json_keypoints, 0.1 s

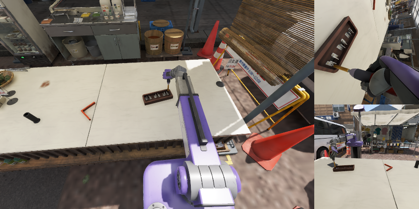R 808 -6 947, 59 -33 -74, 31 94 -18, 10, tips 15 37 121, 21 65 123, 4 57 121, -12 58 120, -28 59 108. Base. Head -5 54. Camera 30 165 1653, 58 -5 -81, -9 -100 0
{"arm": {"points": [737.5, 33.9, 1036.2, 803.4, -19.6, 950.1, 812.5, 8.0, 944.9], "thumb": [14.9, 36.7, 121.2], "index": [20.6, 65.3, 123.1], "middle": [4.1, 57.1, 121.5], "ring": [-12.1, 57.7, 119.7], "little": [-27.6, 59.1, 107.8]}, "base": [0.0, 0.0, 0.000], "head": [-0.088, 0.942]}

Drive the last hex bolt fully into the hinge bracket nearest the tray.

{"arm": {"points": [737.4, 33.8, 1037.0, 804.6, -15.1, 949.9, 810.7, 3.6, 946.4], "thumb": [15.8, 47.8, 117.1], "index": [20.2, 55.2, 120.9], "middle": [4.1, 57.6, 121.5], "ring": [-12.1, 57.6, 119.7], "little": [-27.7, 59.0, 107.9]}, "base": [0.0, -0.1, 0.000]}
